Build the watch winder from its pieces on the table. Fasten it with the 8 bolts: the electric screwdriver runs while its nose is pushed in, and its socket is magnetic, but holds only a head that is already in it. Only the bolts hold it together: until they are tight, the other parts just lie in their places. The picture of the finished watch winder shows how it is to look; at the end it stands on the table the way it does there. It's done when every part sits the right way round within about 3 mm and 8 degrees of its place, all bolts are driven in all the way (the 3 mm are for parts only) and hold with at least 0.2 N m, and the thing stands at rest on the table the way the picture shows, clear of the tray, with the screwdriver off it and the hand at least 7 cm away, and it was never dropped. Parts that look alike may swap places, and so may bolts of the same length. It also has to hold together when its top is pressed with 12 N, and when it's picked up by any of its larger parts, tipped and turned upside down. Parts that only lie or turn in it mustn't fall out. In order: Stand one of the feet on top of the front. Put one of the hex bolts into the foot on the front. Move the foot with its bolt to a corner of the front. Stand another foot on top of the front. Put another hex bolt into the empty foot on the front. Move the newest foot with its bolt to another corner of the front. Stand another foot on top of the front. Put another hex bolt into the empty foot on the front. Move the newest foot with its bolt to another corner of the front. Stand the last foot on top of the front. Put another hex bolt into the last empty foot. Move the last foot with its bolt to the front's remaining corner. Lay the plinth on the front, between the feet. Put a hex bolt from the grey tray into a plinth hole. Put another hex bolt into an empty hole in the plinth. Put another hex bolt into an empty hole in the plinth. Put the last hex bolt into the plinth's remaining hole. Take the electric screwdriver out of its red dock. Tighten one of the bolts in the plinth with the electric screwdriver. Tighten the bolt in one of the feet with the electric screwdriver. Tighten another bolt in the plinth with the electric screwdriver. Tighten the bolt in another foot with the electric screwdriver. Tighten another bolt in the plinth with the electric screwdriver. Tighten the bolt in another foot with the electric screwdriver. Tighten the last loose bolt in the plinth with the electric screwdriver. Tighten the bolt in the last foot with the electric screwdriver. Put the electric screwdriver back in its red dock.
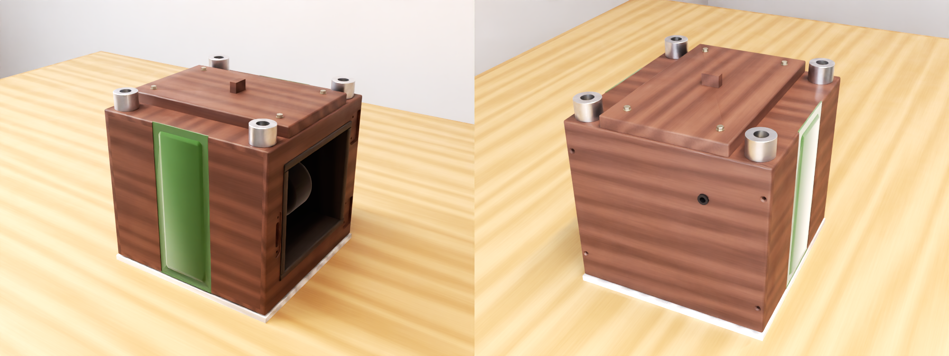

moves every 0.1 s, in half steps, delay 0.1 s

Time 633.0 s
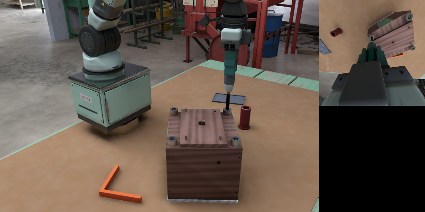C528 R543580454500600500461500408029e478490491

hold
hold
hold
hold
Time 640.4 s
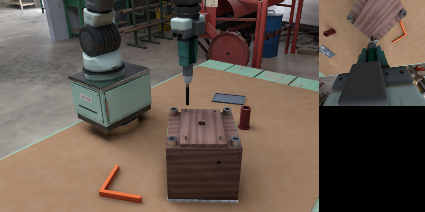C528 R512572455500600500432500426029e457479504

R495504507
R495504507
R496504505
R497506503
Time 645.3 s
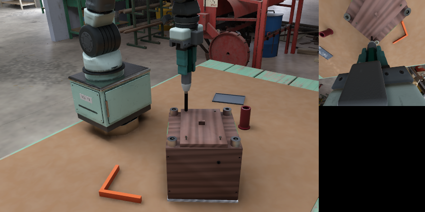C528 R511579456500600499432499426029e458479503

hold
hold
hold
hold
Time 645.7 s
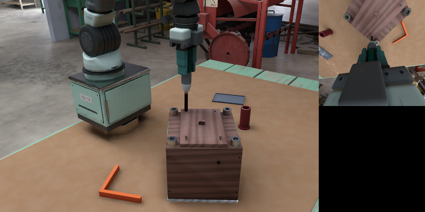C528 R511579456500600499432499426029e458479503

hold
R501510503
hold
R499512502
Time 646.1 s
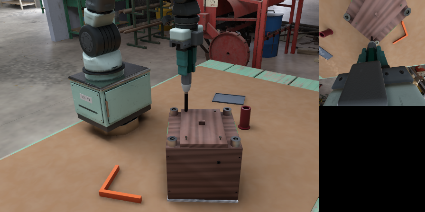C528 R511579456499600499432499426029e459479503

hold
R499510502
hold
hold
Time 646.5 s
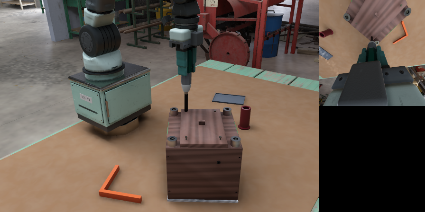C528 R511580456500600499432499426029e459479503

R499510502
hold
hold
hold
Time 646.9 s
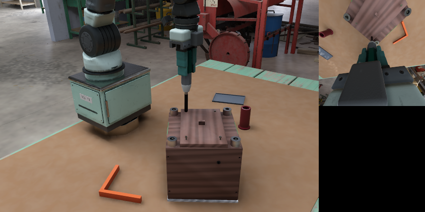C528 R511580456500600499432499426029e459479503

hold
hold
R501510503
hold
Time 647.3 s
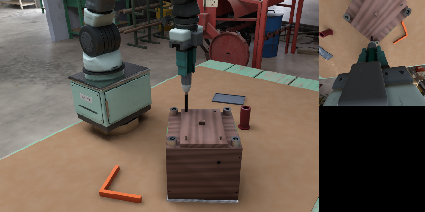C528 R511580456500600499432499426029e459479503

R501512503
hold
hold
hold
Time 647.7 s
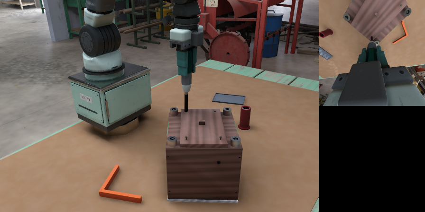C528 R511580456499600499432499426029e459479503

hold
hold
hold
hold
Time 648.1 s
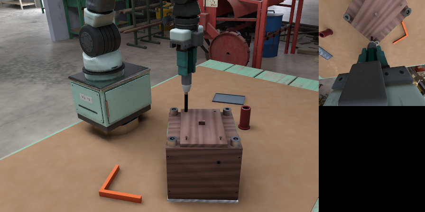C528 R511580456499600499432499426029e459479503

hold
hold
hold
hold
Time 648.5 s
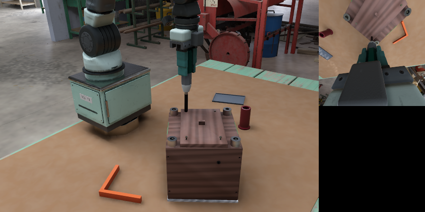C528 R511580456499600499432499426029e459479503

hold
hold
hold
hold
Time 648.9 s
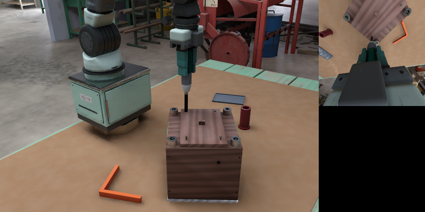C528 R511580456499600499432499426029e459479503

hold
hold
hold
hold
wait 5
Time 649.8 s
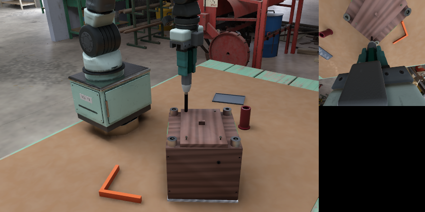C528 R511580456499600499432499426029e459479503

hold
hold
hold
hold
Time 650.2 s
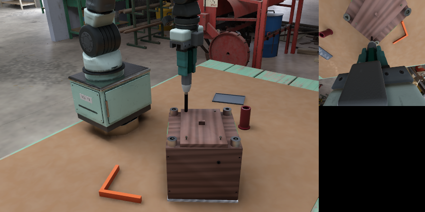C528 R511580456499600499432499426029e459479503

hold
hold
hold
hold
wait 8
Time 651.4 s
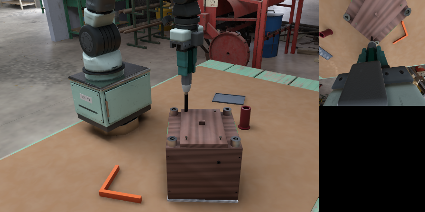C528 R511580456499600499432499426029e459479503

hold
hold
hold
R499506502
R499490502
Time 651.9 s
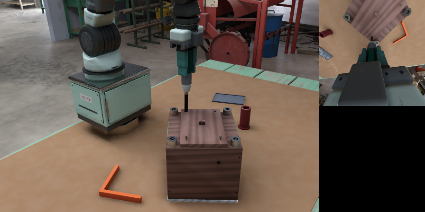C528 R511580456499600499432499426029e459479503

R499472502
R493464502
R482462497
R470478495
